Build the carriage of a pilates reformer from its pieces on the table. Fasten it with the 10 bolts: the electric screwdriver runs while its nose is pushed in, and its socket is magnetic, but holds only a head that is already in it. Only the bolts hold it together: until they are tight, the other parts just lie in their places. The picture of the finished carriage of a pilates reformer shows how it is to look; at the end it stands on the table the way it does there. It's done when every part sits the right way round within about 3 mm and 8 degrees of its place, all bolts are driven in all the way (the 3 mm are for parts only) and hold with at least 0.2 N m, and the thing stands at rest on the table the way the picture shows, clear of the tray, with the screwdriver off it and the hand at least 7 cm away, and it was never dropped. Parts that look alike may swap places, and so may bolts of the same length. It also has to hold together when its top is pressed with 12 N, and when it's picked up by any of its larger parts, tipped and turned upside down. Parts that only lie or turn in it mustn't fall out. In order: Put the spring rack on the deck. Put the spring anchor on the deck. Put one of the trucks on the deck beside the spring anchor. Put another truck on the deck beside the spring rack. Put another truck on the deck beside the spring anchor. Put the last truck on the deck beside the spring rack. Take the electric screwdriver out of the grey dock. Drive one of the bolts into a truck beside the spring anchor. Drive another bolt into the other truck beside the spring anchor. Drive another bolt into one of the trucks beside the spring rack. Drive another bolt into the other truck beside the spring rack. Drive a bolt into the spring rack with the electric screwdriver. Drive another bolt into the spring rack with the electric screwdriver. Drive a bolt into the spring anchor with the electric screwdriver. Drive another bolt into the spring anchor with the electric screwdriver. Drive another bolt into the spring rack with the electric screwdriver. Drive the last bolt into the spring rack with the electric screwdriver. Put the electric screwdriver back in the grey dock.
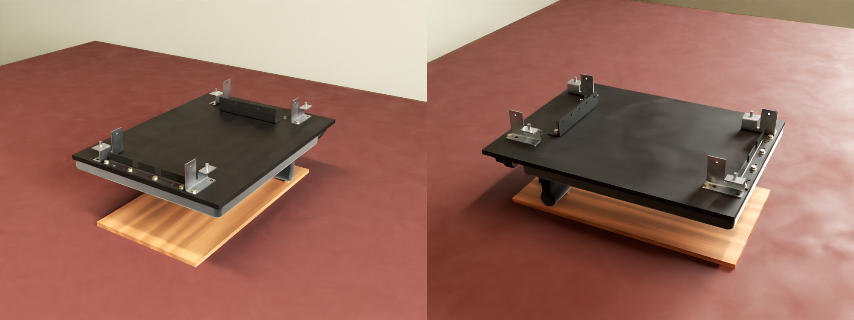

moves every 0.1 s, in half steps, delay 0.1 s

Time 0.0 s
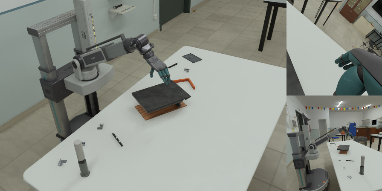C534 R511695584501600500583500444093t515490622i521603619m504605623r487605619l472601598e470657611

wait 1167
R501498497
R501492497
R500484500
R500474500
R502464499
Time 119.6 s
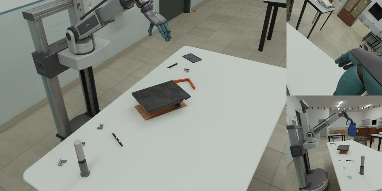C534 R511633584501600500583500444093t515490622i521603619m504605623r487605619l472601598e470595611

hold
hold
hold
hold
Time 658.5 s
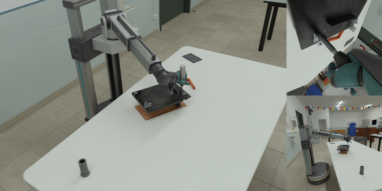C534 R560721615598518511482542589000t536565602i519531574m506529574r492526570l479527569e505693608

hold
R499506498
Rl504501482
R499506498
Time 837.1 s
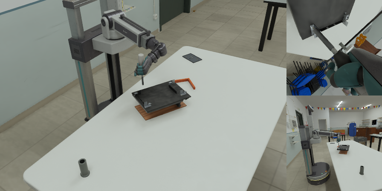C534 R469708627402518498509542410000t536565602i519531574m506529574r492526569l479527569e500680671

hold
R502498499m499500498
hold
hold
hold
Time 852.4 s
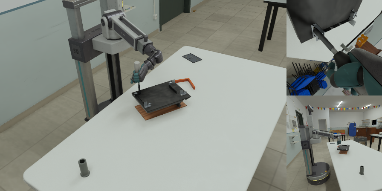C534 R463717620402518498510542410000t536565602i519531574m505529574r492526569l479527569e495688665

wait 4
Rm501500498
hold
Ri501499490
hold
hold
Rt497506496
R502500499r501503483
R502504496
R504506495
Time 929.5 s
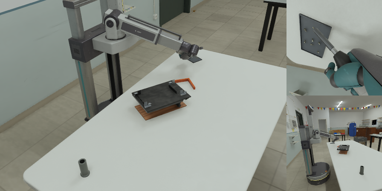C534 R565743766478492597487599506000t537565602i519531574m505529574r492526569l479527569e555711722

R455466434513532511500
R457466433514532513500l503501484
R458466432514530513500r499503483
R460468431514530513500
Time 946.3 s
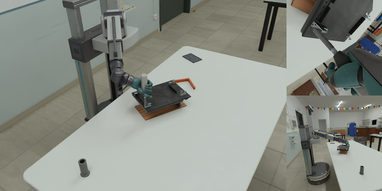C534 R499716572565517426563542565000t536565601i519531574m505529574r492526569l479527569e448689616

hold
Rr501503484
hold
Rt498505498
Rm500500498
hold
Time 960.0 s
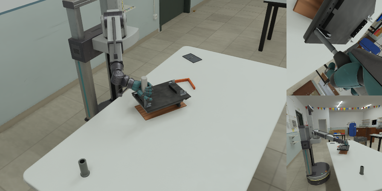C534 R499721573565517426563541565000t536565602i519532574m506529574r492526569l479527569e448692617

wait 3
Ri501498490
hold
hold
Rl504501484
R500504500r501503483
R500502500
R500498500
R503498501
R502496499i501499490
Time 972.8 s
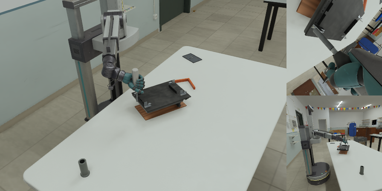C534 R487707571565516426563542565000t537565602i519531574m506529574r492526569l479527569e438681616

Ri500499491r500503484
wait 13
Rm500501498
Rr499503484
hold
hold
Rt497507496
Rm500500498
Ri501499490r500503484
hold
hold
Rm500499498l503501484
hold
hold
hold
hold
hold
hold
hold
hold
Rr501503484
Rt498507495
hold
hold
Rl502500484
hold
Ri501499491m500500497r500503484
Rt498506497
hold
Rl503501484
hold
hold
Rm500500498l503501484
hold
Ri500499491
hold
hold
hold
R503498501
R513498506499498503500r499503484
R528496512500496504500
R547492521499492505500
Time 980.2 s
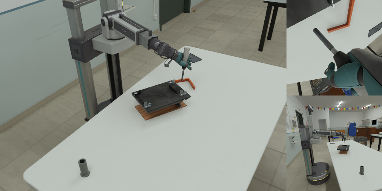C534 R568709641592522467511567574000t536565602i519531574m505529574r492526569l479527569e505675659

R552512590494480506500
R549512592494482506500r500503484
R544512592494482506500i501499491m501500498
R542512593494480506500t498506496
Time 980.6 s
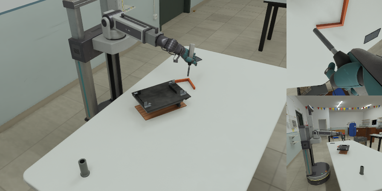C534 R579712661595523478499571571000t536565602i519531574m505529574r492526569l479527569e515676672

R542514596492480507500
R539516595492480507500
R534516596493480504500m500500498
R530516596493480504500
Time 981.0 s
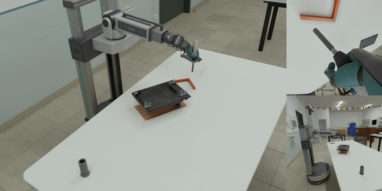C534 R588715682596526490487575565000t537565601i519531574m506529574r492526569l479527569e524677686

R527516598494480506500
R525516599494478506500
R524518597493478504500
R521518596493480504500
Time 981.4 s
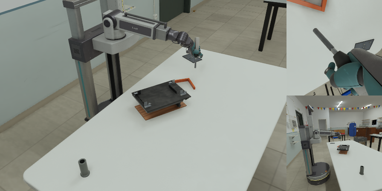C534 R595719704596528502476578558000t537565601i519531574m506529574r492526569l479527569e531679701

R518518598493480504500
R514518600493478504500
R511520600492478502500m499500498
R510520601492480502500t498506497
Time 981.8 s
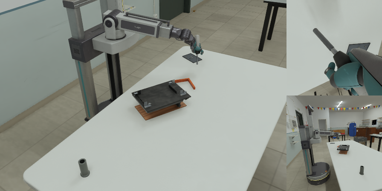C534 R599724726594530514467581549000t537565601i519531574m506529574r492526569l479527569e537681716

R507522600493480504500
R502522600493478504500
R500522599492478502500
R495522600492478502500
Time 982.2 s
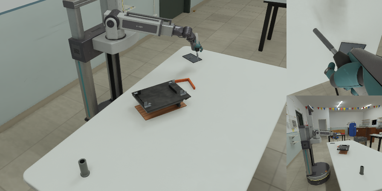C534 R600729749591532526460583538000t537565602i519531574m505529574r492526569l479527568e541684732

R495524600492478502500m501500498
R494526598492478502500
R493526599492478502500
R487526598492478502500
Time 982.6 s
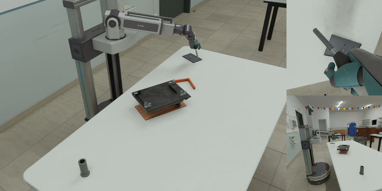C534 R600735771586534538455585526000t537565602i519531574m506529574r492526569l479527568e544688749

R484526597494478501500
R480528597494478501500t497507496
R475530597492478502500
R472532595492480502500
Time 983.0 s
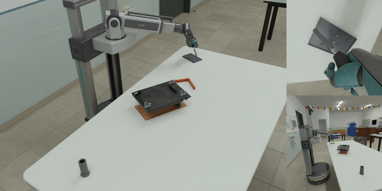C534 R596741793580536548452587514000t537565602i519531574m506529574r492526569l479527568e544692765

R469532590492480502500
R470530580494480501500l502501485
R473526569494482501500r499503484
R481518550497488502500
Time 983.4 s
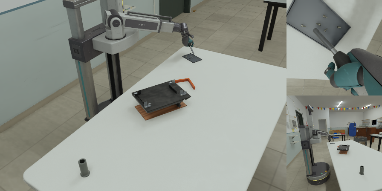C534 R590749814572540557451587501000t537565602i519531574m506529574r492526569l479527568e542697781

R487512533497492502500
R495506515
Rm500500498r500503484
R501498497499498503500l503501484
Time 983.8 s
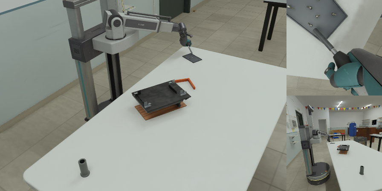C534 R587752822568541560451587496000t537565602i519531574m506529574r491526569l479527568e541699788

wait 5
Ri500499490l503501484
Rr501503484
hold
hold
hold
hold
Rl504501484
hold
Rm499499498r500503484
hold
hold
hold
hold
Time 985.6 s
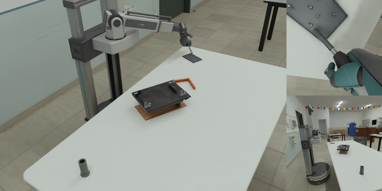C534 R587752822568542561451587495000t537565601i519531574m505529574r492526569l479527568e542699788

Ri501499491m501500499
hold
hold
hold
Rm500500498l503501484
Rt498506496
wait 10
Rm500501498
hold
hold
hold
hold
hold
Rm500500498
hold
hold
Rm501499498
hold
Rt497506497
hold
Rm500500498
hold
hold
hold
hold
hold
Rl503500484
hold
hold
Rm499500498l502500484
hold
hold
Rl503501484
hold
hold
Rm501500498
hold
Rt498506496l503501484
hold
hold
Rl504501483
hold
hold
hold
hold
hold
R500500496
R501508490498502501500m500500498
R501508490l504501484
hold
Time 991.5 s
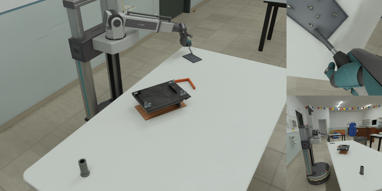C534 R587753822568542560451587495000t537565601i519531574m506529574r492526569l480527568e542700787

R501498497
Rl503501484
hold
hold
Rr500503485
hold
hold
hold
hold
hold
hold
hold
Rt497506497
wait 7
Rt498506497
hold
hold
Rm499500498
hold
hold
Rm500500498
hold
hold
Rt497506496
Rm501500498
hold
Rr500503484l503501484
Rt498506496
hold
hold
Ri500500491
hold
hold
hold
hold
Rt498505497
Rm500500498
hold
hold
R503500494501500502500i501499491
R506500490
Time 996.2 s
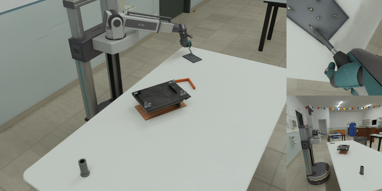C534 R587754821568542560451587495000t537566601i519532573m506529574r492526569l479527568e542700787

R507500489
R507500492
hold
hold
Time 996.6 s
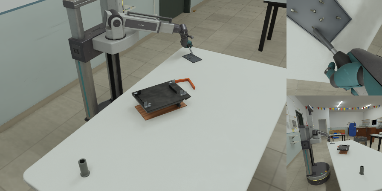C534 R588754820568542560451587496000t537566601i519532574m506529574r492526569l479527568e543701786

hold
hold
R500498496501500502500t497505497
hold
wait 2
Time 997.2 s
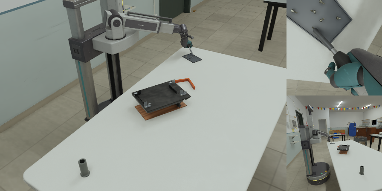C534 R588754820568541561451587496000t536566601i519532574m506529574r492526569l479527568e543701785

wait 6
R499500498t498506497
R499502498
R501504497r501503484
R501506497i501498491
R501504497
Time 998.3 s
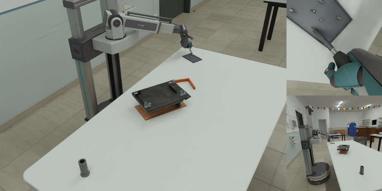C534 R588755820568541561451587496000t536565602i519532574m506529574r492526569l479527568e543702785

hold
R499500498l503500485
hold
Rr500503484
hold
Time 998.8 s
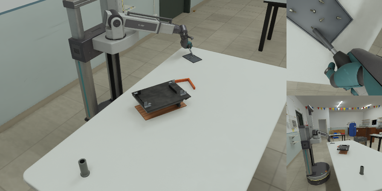C534 R588756820568542560451587495000t537565602i519531574m506529574r492526569l479527568e543702786

hold
hold
hold
Ri500499490
hold
Rm499500498
hold
Rl504501484
Rm500500498
hold
hold
Rm501500498
hold
hold
hold
hold
Ri501499491
hold
hold
Rl503500485
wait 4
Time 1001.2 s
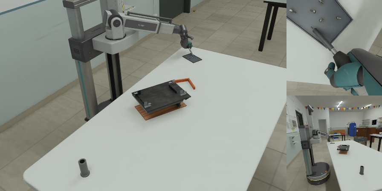C534 R588756820568542560451587495000t537565602i519531574m506529574r492526569l479527568e543702786

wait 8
R501498495m500500497
R501500490501498502500
R500500484501496502500
R500500479l504501485
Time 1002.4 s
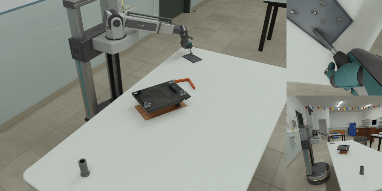C534 R588756819567542561451587495000t537565602i519531574m506529574r492526569l479527568e543702785

R503500477503498501500
R505500476
R507500475
R508500477
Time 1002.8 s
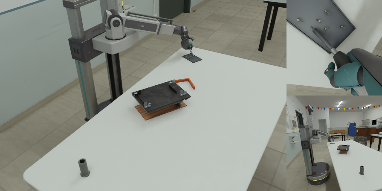C534 R589756814567542562451587494000t537565602i519531574m506529574r492526569l479527568e544702781

R509498476502502503500
R511498475
R511500475503502501500i501500490
R511498475
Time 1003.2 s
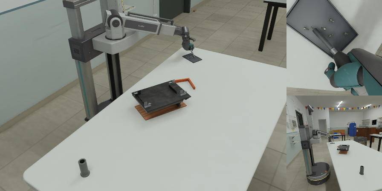C534 R591756810567542561450587494000t537565602i519531574m506529574r492526569l479527568e546702778

R511498475t497507496m499499498
R511498475l503500485
R510500478
R509500479m500500498
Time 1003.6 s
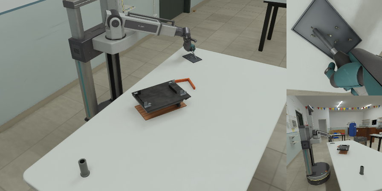C534 R593756805567542561451587495000t536565602i519532573m505528574r492526569l479527568e547702774

R509498479
R509498479t498507496i500499491
R509500483m501500498
R504500491
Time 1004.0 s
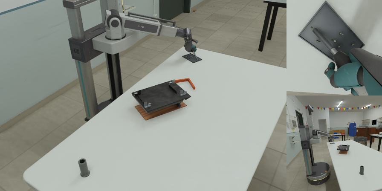C534 R595756801567542561451587495000t536565602i519532573m505529574r492526569l479527568e549702770

hold
R501498497
Ri501499491
hold
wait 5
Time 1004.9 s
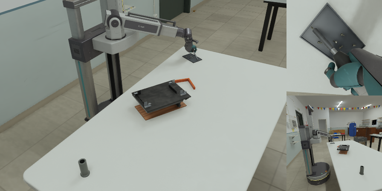C534 R595756800567542561451587495000t537565602i519532573m506529574r492526569l479527568e549702770

hold
hold
Rm500500498l504501485
hold
hold
hold
hold
hold
hold
hold
hold
Rt497507496
Rl503500485
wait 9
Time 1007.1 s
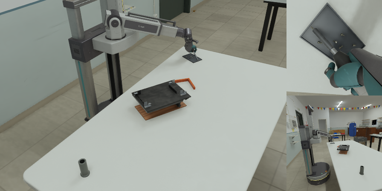C534 R595756800567542561451587495000t536565602i519532573m506529574r492526569l479527568e549702770

hold
hold
Ri500498491
Rm499501497
hold
hold
hold
Rm500500498l504501485
hold
Rm501500498
hold
hold
Ri501499491
Rm500499498
Rt498506496
hold
hold
hold
Rl503500485
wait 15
Rl504501485
Rt498507496
